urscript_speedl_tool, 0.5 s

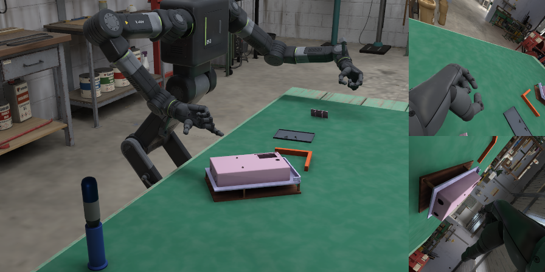R -7 553 1429, 26 10 -96, 95 17 27, 70, tips 15 -12 123, 15 103 125, 6 44 74, -10 40 66, -22 39 59. L 583 564 1973, -52 47 -71, -84 -12 53, 2, tips 17 -34 106, 18 -60 108, 7 -43 74, -10 -40 66, -21 -39 60. Base. Camera 719, 0 37 93, 100 1 0

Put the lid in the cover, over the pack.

speedl(in_tool([-0.041, 0.123, -0.015, -0.02, 0.28, 0.24]), a=5) # right
rq_move(148) # right
set_thumb([0.000, 0.047, 0.003]) # right
set_index([0.000, -0.034, 0.001]) # right
set_middle([0.000, 0.000, 0.000]) # right
set_ring([0.000, 0.000, 0.000]) # right
set_little([0.000, 0.000, 0.000]) # right
speedl(in_tool([0.000, 0.000, 0.000, 0.00, 0.00, 0.00]), a=5) # left
rq_move(249) # left
set_thumb([0.000, 0.000, 0.000]) # left
set_index([0.000, 0.000, 0.000]) # left
set_middle([0.000, 0.000, 0.000]) # left
set_ring([0.000, 0.000, 0.000]) # left
set_little([0.000, 0.000, 0.000]) # left
set_base([0.000, 0.000, 0.000])
